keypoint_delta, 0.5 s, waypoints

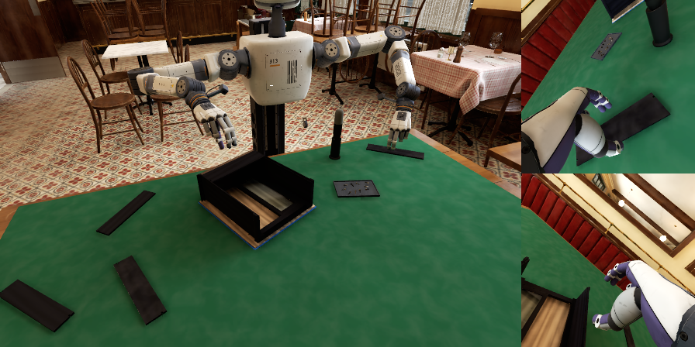R -120 422 805, 26 88 -40, 47 -48 -74, 65, tips 15 6 125, 24 87 125, 6 87 125, -10 40 66, -21 39 60. L 544 640 1173, 0 100 0, 44 0 90, 63, tips 15 -7 124, 23 -86 126, 6 -86 125, -10 -40 66, -21 -39 59. Base. Camera 1441, -2 55 83, 100 4 0

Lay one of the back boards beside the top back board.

R505499501504499494502495495t500499500i500500500r500500500l500500500 L501512500502500505498500497t500500500i500500500m500500500r500500500l500500500 B500500500
